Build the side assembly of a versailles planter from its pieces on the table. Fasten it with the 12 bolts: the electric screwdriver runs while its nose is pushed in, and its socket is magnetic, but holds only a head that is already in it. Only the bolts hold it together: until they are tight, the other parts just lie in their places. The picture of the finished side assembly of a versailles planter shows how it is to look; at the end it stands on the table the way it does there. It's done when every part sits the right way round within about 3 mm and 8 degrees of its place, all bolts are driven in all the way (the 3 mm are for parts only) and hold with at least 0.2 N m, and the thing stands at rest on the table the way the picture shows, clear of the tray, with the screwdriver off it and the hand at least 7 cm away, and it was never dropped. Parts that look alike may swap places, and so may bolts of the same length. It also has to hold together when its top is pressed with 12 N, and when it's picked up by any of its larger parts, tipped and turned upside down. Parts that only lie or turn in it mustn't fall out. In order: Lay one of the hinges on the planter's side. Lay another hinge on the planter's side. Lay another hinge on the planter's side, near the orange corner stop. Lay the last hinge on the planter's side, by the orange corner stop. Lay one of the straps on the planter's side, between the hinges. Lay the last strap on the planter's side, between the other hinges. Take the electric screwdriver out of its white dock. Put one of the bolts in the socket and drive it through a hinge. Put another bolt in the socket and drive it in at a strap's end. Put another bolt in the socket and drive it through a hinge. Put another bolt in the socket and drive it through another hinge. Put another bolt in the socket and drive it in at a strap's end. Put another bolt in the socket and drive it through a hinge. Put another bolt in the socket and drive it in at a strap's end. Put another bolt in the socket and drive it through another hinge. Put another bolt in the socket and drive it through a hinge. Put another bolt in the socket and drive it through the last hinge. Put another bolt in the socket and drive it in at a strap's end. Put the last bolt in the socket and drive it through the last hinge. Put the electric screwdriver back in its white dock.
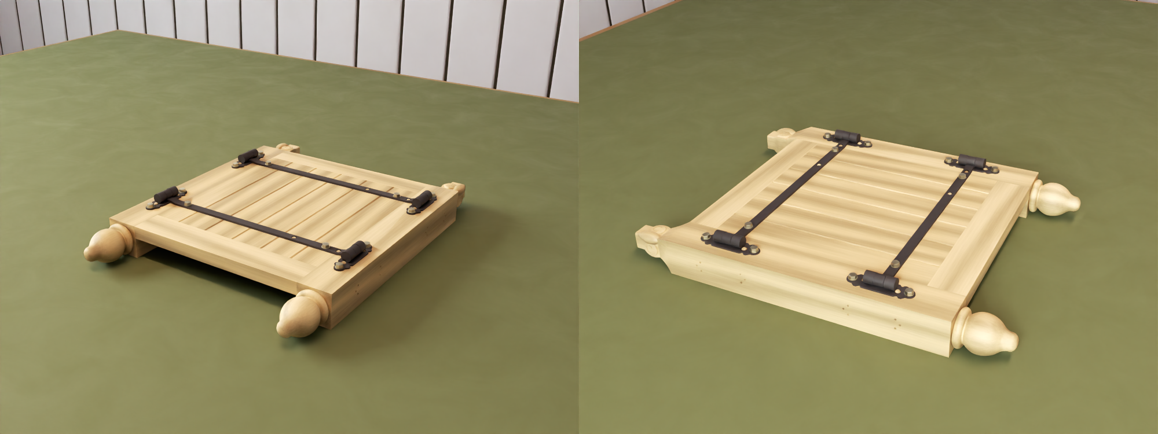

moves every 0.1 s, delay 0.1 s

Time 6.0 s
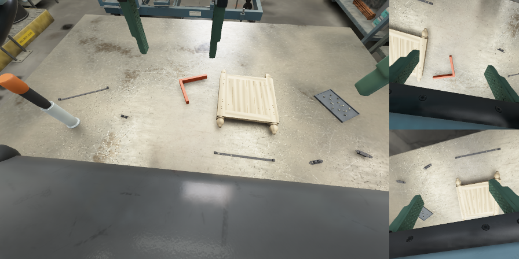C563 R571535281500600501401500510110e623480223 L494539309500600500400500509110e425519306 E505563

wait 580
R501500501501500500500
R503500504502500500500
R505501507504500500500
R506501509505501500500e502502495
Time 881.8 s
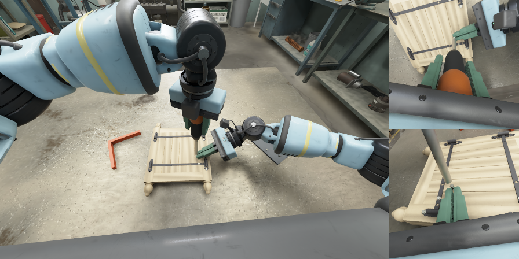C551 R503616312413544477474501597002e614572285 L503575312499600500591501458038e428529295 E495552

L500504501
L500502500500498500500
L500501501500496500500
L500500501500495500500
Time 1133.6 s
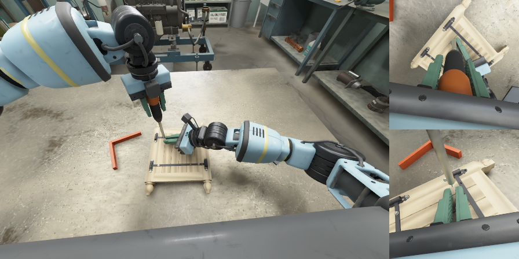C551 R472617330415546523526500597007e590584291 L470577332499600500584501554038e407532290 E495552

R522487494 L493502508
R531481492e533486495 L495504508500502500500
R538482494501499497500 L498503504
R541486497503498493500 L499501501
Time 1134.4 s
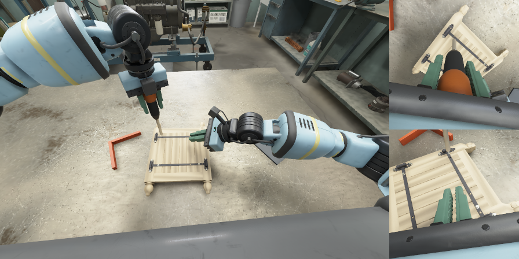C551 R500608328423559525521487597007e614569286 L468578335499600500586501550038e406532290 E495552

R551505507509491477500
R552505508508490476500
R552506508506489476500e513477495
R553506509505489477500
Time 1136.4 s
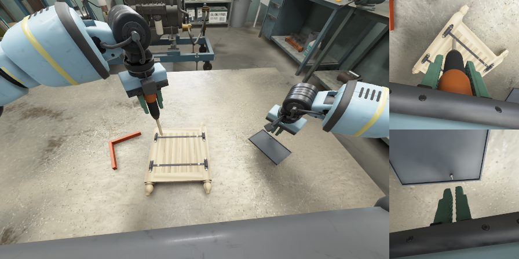C551 R587617341518597518431500572007e629546278 L468578335499600500586501550038e406532290 E495552

hold
hold
hold
hold
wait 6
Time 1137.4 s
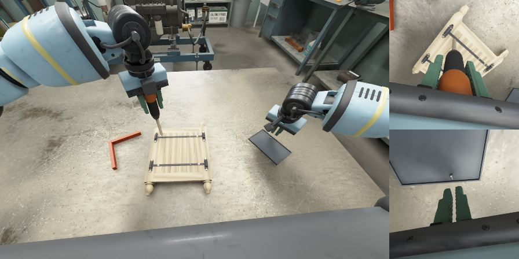C551 R587617341518597518431500572007e629546278 L468578335499600500586501550038e406532290 E495552

hold
hold
hold
hold
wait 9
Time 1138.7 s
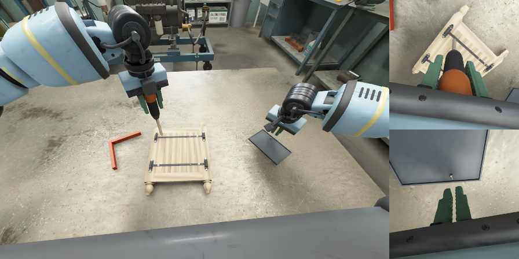C551 R587617341518597518431500572007e629546278 L468578335499600500586501550038e406532290 E495552

hold
hold
hold
hold
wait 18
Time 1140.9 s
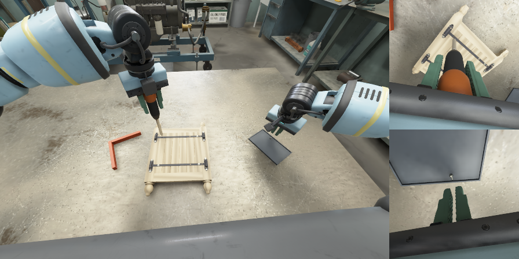C551 R587617341518597518431500572007e629546278 L468578335499600500586501550038e406532290 E495552

hold
hold
hold
hold
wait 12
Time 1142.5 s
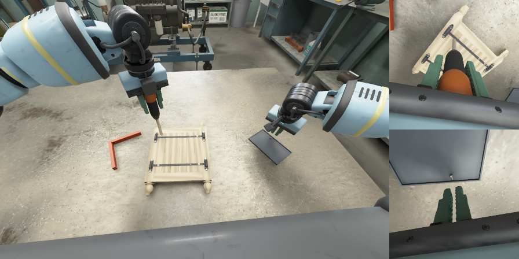C551 R587617341518597518431500572007e629546278 L468578335499600500586501550038e406532290 E495552

hold
hold
hold
hold
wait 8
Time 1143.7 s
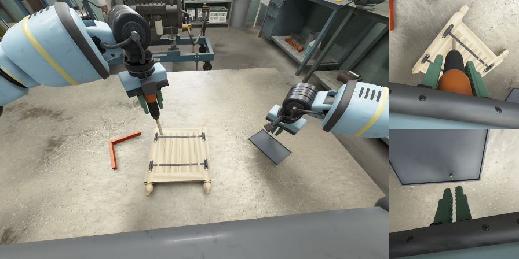C551 R587617341518597518431500572007e629546278 L468578335499600500586501550038e406532290 E495552

hold
hold
hold
hold
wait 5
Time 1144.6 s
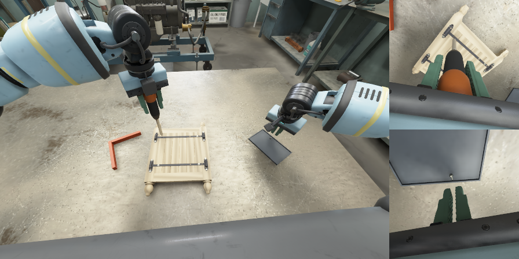C551 R587617341518597518431500572007e629546278 L468578335499600500586501550038e406532290 E495552

hold
hold
hold
hold
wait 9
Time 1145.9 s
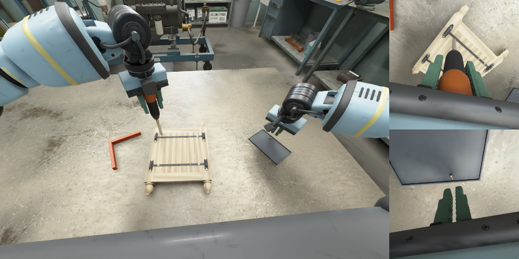C551 R587617341518597518431500572007e629546278 L468578335499600500586501550038e406532290 E495552

hold
hold
hold
hold
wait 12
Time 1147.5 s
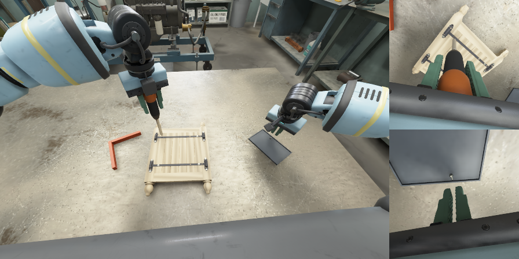C551 R587617341518597518431500572007e629546278 L468578335499600500586501550038e406532290 E495552

hold
hold
hold
hold
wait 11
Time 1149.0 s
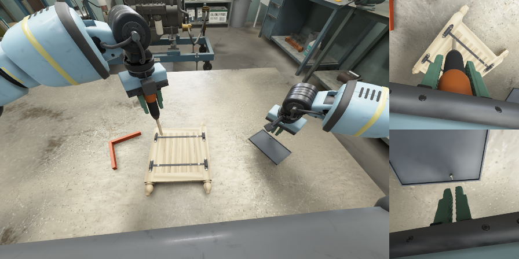C551 R587617341518597518431500572007e629546278 L468578335499600500586501550038e406532290 E495552

hold
hold
hold
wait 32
R500502499500500499503 L500500500
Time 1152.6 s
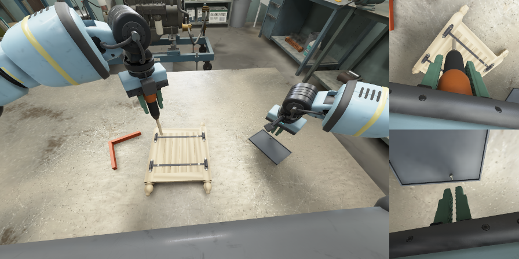C551 R587617341518597518431500572007e629546278 L468578335499600500586501550038e406532290 E495552

R500507499500500499503e498499502 L499504501
R500511499500500500497 L498507502
R500512500 L498507501
R500511498 L499506500
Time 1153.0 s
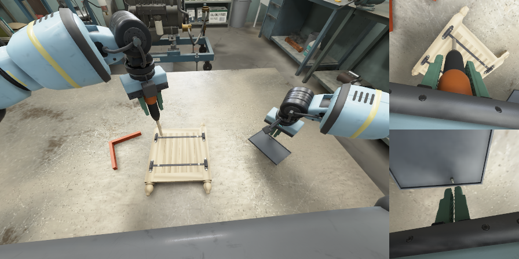C551 R587621341519596518431500572004e629547279 L467581336499600500586501550038e406534290 E495552

R498506498 L500503500
R497503497 L500501500
R496501497 L500500500
R496500496 L500500500
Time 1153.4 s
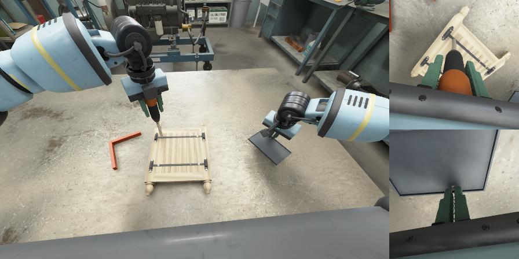C551 R586624340519597518431500572004e629548279 L467582336499600500586501550038e406535290 E495552

R495500496
R496501496
R497500497 L500499500
R499500499500500500504
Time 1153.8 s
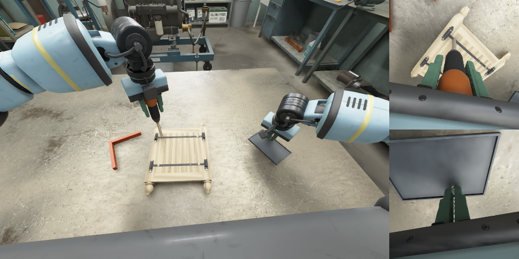C551 R584624338519596518431500572004e628549279 L467582336499600500586501550038e406535290 E495552

hold
R501500501500500500503
R501500501
R501500501
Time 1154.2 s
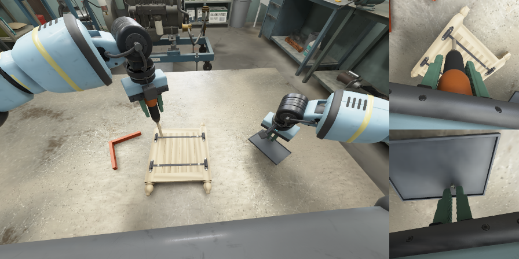C551 R585624339519596518431500572009e628549279 L467582336499600500586501550038e406535290 E495552

R501502501
R501503500
R500503500
R500502500
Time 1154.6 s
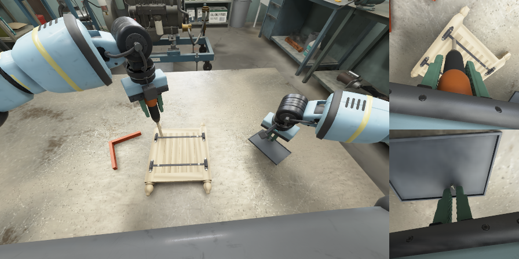C551 R585625339519596518431500572009e628549279 L467582336499600500586501550038e406535290 E495552

R500502499
R500502499
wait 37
R500502499499500500503
R500502499499500500503
R499502500500500500495
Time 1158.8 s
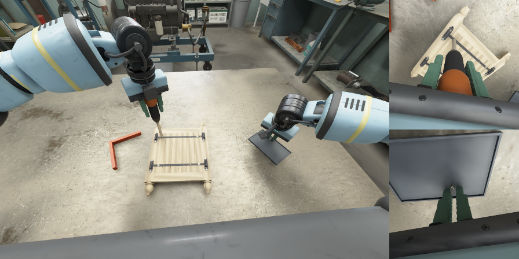C551 R585625339519596518431500572012e628549279 L467582336499600500586501550038e406535290 E495552

hold
hold
hold
R501502499499500500495
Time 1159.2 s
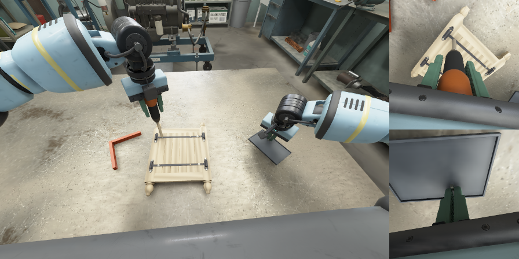C551 R585625339519596519431500572003e628549279 L467582336499600500586501550038e406535290 E495552

hold
hold
R501502499500500500500
hold
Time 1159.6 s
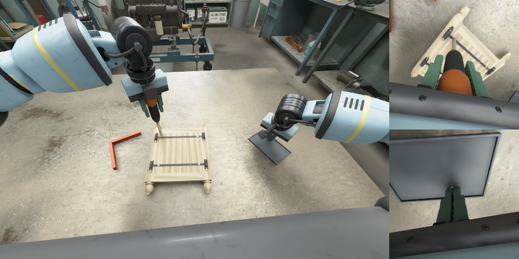C551 R585625339519597518431500572002e628549279 L467582336499600500586501550038e406535290 E495552

hold
hold
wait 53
R501500499 L500499500
R501496499 L500500500
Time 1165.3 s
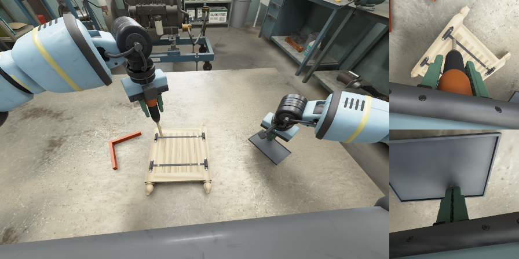C551 R585625339519596518431500572002e628549279 L467582336499600500586501550038e406535290 E495552

R497489499500501501500 L500502500
R490483500500502504500 L500504500
R480483502500504509500 L500505500
R467487503499507515500 L500507500
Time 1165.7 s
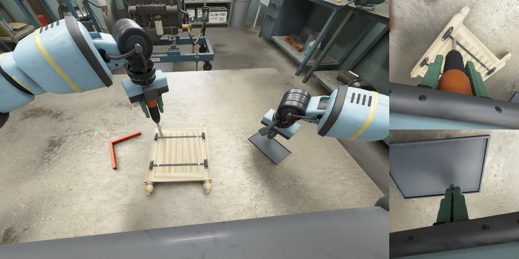C551 R582620339515597518433497574002e628548279 L467583336499600500586501550038e406535290 E495552

R456492503499509519500e494500508 L500509500
R450495502498510521500 L499510500
R448496501497510522500 L499510499
R447495504496510523500 L499511500
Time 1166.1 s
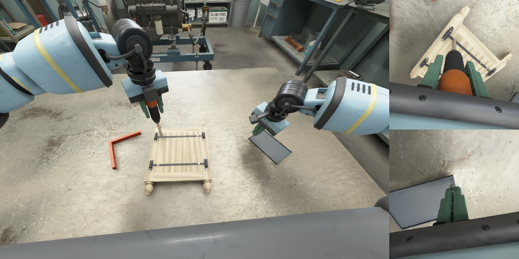C551 R562615339489598515447481583002e626547282 L467583335499600500586501550038e406536290 E495552

R447496505495510522500
R446496505494510522500
R446495504493510522500e486512510
R447494504492509522500
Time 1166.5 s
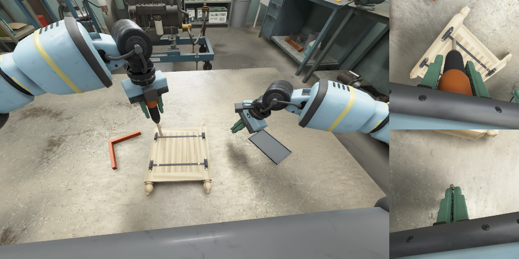C551 R538613341459591511468474591002e621553286 L467583336499600500586501550038e405536290 E495552

R449493504491509522500
R450492503490508522500 L500511500
R450490504489508521500
R448491504488507521500
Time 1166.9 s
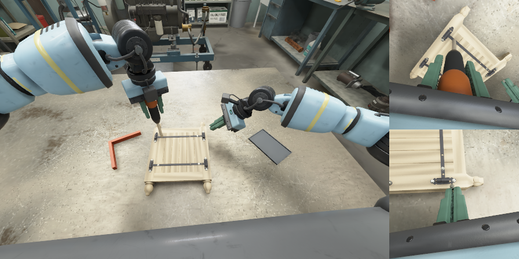C551 R516610342433574506488481598002e613560291 L467584336499600500586501550038e406536290 E495552

R448493504488506520500e472522509
R451495503489504518500
R456499502492503514500
R462506500495502508500
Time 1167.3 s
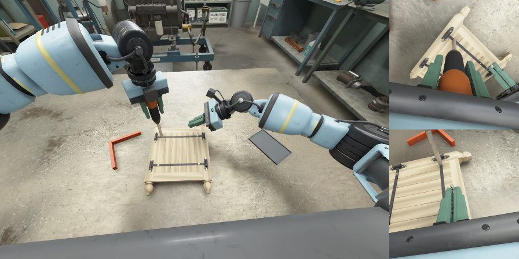C551 R493607343415553500499497600002e601570294 L467584336499600500586501550038e406536290 E495552

R467510500
R471514501499501501500 L499510500
R475516501
R482515501
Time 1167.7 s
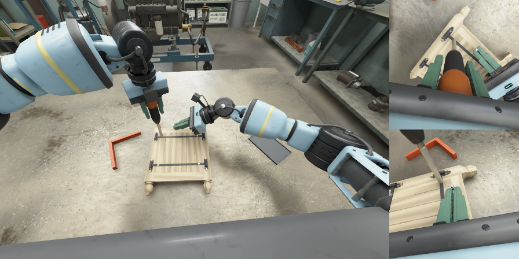C551 R479612343412548500501501600002e589576297 L467584336499600500586501550038e406536290 E495552

R489512501
R496509501
R499506501
R500504501
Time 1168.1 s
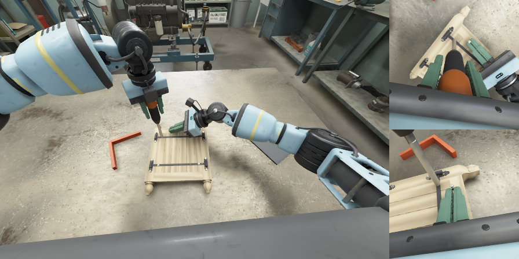C551 R475617343412548500501501600002e584579297 L467584336499600500586501550038e405536290 E495552

hold
R501504500
hold
hold
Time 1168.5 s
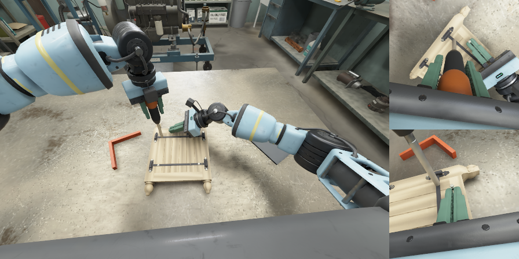C551 R475617343412547501501501600002e584579297 L467584336499600500586501550038e405536290 E495552

hold
hold
hold
hold
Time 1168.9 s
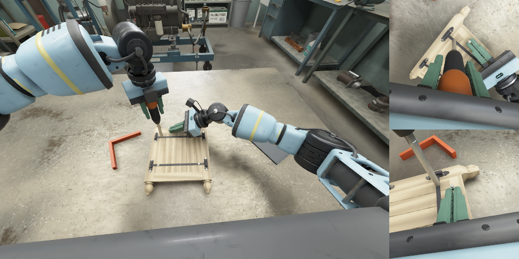C551 R475617343412547501501501600002e584579296 L467584336499600500586501550038e405536290 E495552

hold
hold
hold
hold
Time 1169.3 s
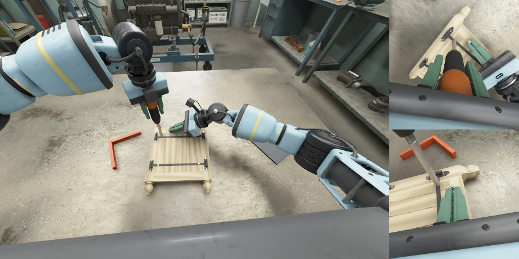C551 R475617343412547501501501600002e584579296 L467585336499600500586501551038e405536290 E495552

hold
hold
hold
hold
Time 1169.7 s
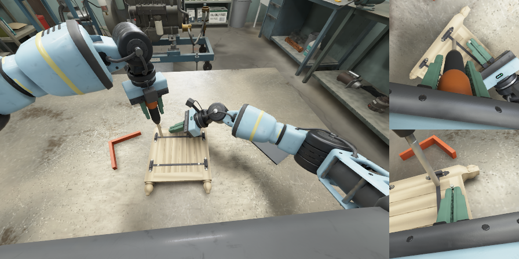C551 R475617343412547501501501600002e584579296 L467585336499600500586501550038e405536290 E495552

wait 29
L500507500
L500503500
L500498500
L500490501
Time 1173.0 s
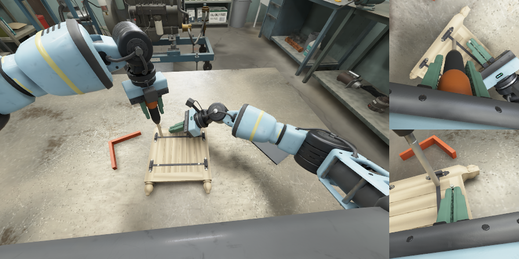C551 R475617343412547500501501600002e584579296 L467584336499600500586501550038e405536290 E495552

L501484502
L505479504
L510484508
L514488512
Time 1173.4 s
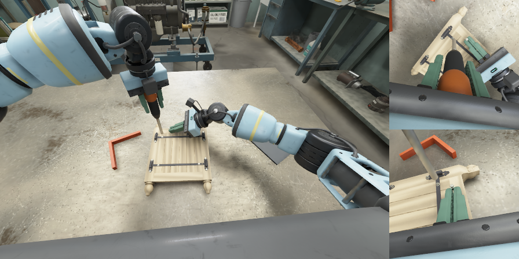C551 R475617342412547500501501600002e584579296 L468578337499600500586501550038e407533290 E495552

L515491513
L511494510
L506497506
L502498503
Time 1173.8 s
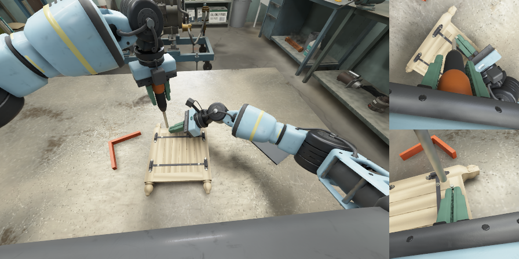C551 R475617342412547500501501600002e584579296 L474574341499600499586501550038e415531293 E495552

hold
hold
L500500500
hold
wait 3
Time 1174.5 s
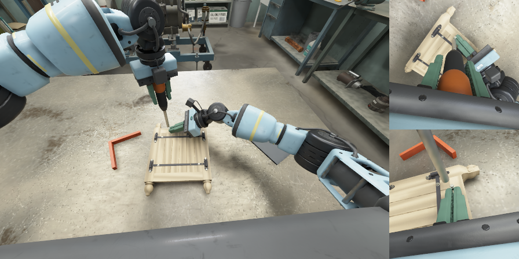C551 R475617342412547500501501600002e584579296 L474574342499600500586501550038e416531293 E495552

hold
hold
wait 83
L500500501500504500500
L501502502500510500500
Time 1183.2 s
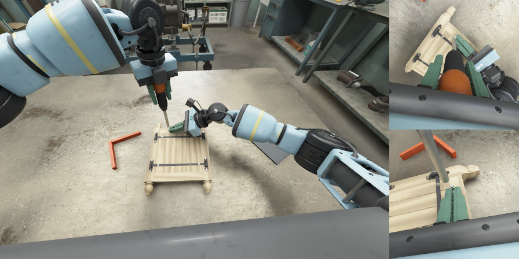C551 R475617342412547500501501600002e584579296 L474574342499600500587501550038e416531293 E495552

L501504502500516500500
L500505503500521500500
L499505502500520500500
L500505501500516500500
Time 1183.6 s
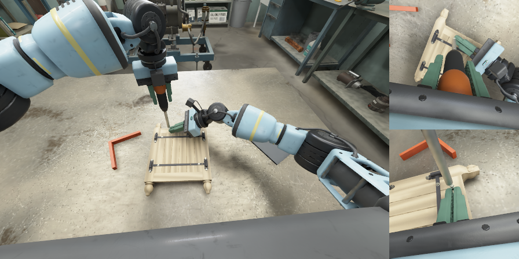C551 R475617342412547500501501600002e584579296 L474576343499600500597501525038e416532293 E495552

L500503501500510500500
L500502501
L500501501500503500500
L500500500500504500500
